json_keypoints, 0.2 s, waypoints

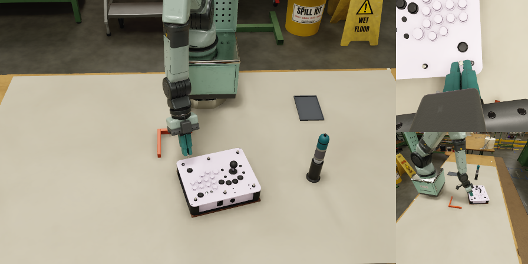R 428 -73 111, 41 12 -91, 35 -94 3, 6. Camera 1419 -57 1168, -71 2 -70, 2 100 0
{"arm": {"points": [379.7, -87.1, 220.2, 423.8, -60.4, 111.0, 433.0, -84.8, 111.9]}}

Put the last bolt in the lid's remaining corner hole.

{"arm": {"points": [380.5, -99.2, 212.8, 425.7, -76.9, 103.4, 431.0, -96.3, 103.4]}}
